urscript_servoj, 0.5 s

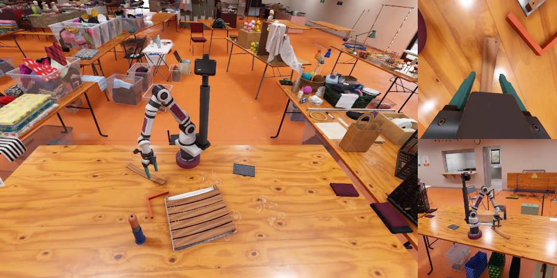R joints 10 24 135 2 27 -129, 269 -31 60, -2 7 -100, 97 25 -1, 56. Camera 667 728 979, -61 -50 -62, -66 75 5
servoj([0.1708, 0.4164, 2.3540, 0.0336, 0.4693, -2.2559])
rq_move(77)

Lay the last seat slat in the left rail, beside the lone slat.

servoj([0.1783, 0.5544, 2.3514, 0.1487, 0.3160, -2.2749])
